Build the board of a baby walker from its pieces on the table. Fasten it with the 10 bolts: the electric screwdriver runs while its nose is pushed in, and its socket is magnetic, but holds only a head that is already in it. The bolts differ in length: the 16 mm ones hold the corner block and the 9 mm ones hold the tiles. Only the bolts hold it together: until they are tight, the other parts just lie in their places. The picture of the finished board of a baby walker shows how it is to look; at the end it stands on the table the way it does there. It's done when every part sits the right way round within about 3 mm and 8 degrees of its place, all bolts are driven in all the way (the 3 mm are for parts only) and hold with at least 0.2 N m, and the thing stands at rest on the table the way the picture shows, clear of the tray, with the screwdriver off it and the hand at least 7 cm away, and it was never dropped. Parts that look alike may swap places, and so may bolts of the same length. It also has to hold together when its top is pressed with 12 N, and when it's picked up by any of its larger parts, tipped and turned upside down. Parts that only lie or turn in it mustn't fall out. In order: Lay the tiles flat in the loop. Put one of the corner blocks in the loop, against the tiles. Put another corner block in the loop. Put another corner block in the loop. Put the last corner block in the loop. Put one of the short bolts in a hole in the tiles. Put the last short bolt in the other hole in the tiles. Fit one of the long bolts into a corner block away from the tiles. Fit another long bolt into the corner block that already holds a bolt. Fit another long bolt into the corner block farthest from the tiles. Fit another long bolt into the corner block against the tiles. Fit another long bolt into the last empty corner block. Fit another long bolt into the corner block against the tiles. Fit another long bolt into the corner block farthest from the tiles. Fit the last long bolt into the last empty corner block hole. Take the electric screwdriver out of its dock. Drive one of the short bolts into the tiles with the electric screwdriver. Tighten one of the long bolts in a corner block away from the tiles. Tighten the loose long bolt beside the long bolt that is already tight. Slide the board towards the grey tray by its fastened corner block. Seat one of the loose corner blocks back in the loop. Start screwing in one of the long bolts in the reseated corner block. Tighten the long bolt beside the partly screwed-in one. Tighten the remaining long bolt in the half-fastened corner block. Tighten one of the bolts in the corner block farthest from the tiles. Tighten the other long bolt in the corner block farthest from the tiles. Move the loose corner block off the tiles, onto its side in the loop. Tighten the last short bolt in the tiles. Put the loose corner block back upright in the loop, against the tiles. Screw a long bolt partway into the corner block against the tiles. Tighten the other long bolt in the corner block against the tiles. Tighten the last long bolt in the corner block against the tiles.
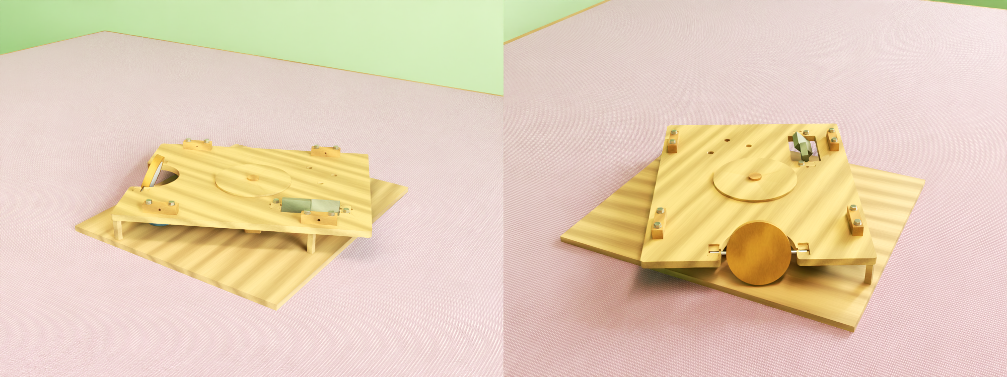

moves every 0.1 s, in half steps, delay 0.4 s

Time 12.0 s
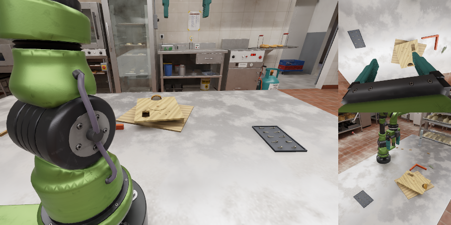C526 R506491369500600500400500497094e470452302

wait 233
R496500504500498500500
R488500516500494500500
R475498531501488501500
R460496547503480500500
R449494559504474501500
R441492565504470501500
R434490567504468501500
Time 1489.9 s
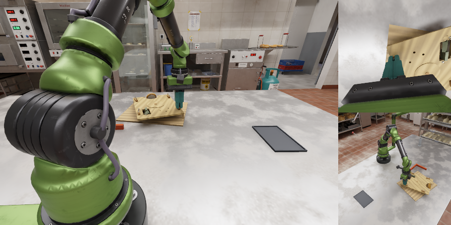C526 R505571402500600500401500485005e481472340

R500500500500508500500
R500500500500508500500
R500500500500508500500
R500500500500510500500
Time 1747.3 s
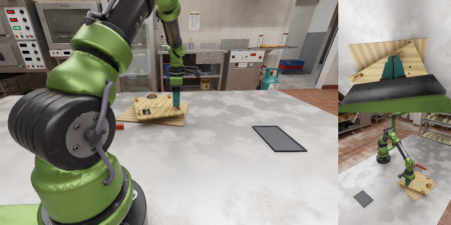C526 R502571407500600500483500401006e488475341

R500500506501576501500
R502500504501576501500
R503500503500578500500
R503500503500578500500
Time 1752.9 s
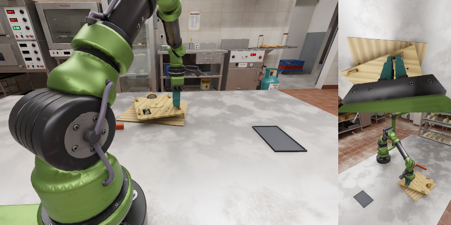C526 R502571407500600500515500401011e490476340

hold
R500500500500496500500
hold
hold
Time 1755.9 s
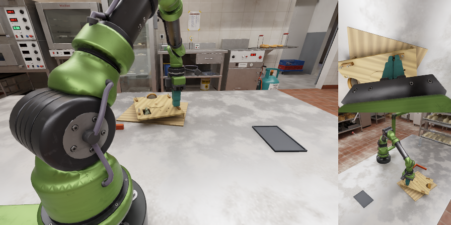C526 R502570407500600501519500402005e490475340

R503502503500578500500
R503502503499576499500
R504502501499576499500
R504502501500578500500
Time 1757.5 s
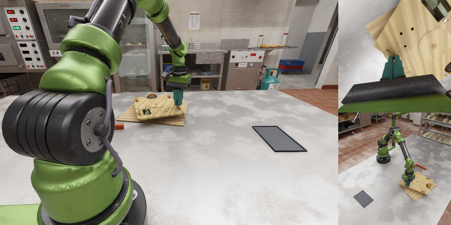C526 R504571409500600500413500550005e477476346

R500500497500576500500
R500500497500574500500
R500500497500562500500
R499500499500544500515
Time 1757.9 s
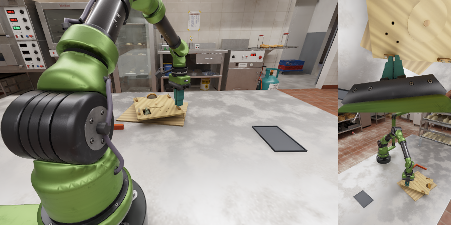C526 R505571408500600501449500586005e473477347

R499500499500524500506
hold
hold
R501500501500496500500
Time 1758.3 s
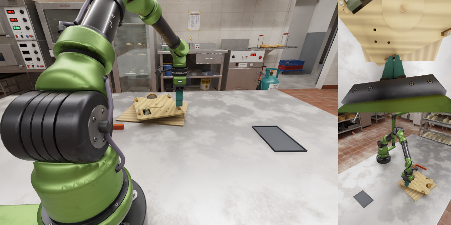C526 R505571407500600500502500600005e469478348

R501500501500484500500
R500500500500466500500
R500500500500446500500
R500500503500432500500
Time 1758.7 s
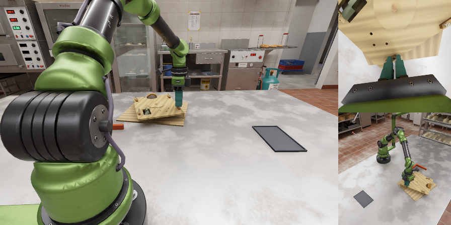C526 R505571407500600500517500599011e468478349

R499500504500424500500
R499500504500422500500
R499500504500422500500
R497500503500422500500
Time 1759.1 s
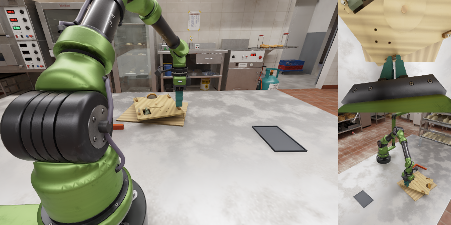C526 R505571407500600500494500600011e470477348

R497498503500422500500
R497498503500422500500
R496500502500424500500
R496500502500424500500
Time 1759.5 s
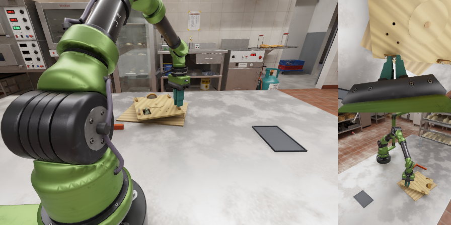C526 R505571408500600500441500581011e474477347

R496500502500422500500
R496498502500422500500
R496500499500422500500
R496500496500422500500
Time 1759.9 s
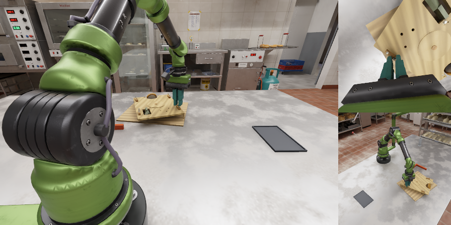C526 R504571409500600500407500536011e478476345

R496500496500424500500
R497500497499424499500
R499500499499422499500
R500500497500422500500
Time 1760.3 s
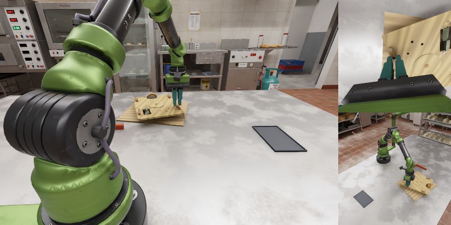C526 R503570409500600500402500479011e481476344

R498500496500422500500
R498500496500422500500
R500500497500424500500
R500500497500424500500
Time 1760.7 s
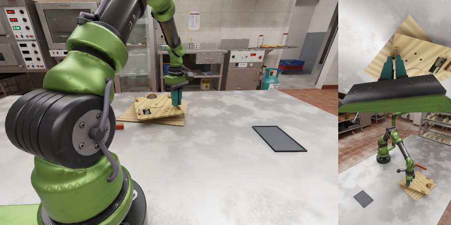C526 R502570408501600500429500429011e484475342

R498500496500422500500
R500502494500422500500
R498502496500422500500
R500500497499426499500
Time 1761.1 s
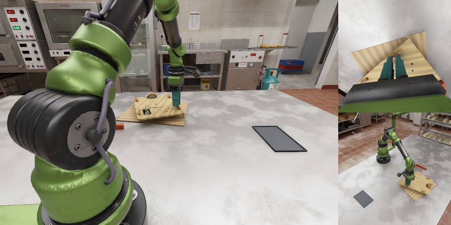C526 R502570408500600500479500402011e488475341

R501500499499438499500
R501500499500456500500
R501500499500476500500
hold
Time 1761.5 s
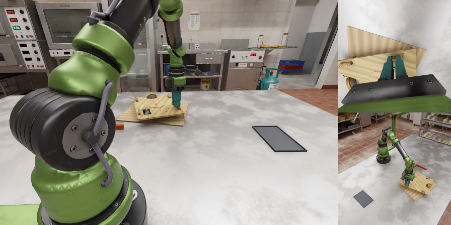C526 R502571407500600501535500407011e491475339

hold
hold
hold
hold
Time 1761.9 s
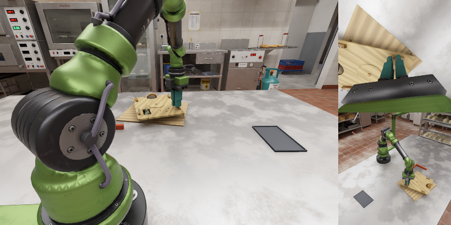C526 R502571406501600500565500424011e493476338

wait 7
R500500500500500500497
hold
hold
hold
hold
R500500500500500500497
hold
hold
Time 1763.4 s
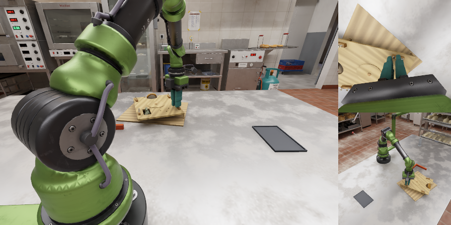C526 R502571406501600500565500424011e493476338

hold
R500500500500510500500
R499500501500526500508
R500500503500546500500
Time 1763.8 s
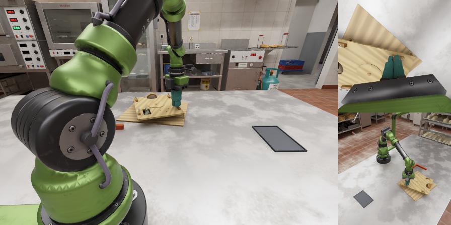C526 R502571406501600500565500424005e493476338

R500502503501564501500
R500502503501574501500
R502502504500576500500
R502502504499578499500
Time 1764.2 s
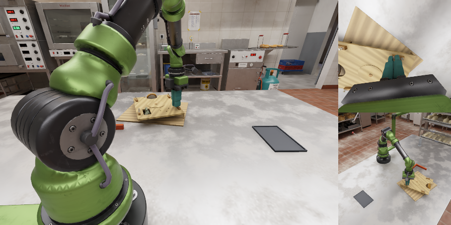C526 R502571406501600500558500419005e493476339

R502502504500578500500
R503502503500578500500
R503502503500578500500
R503502503499578499500
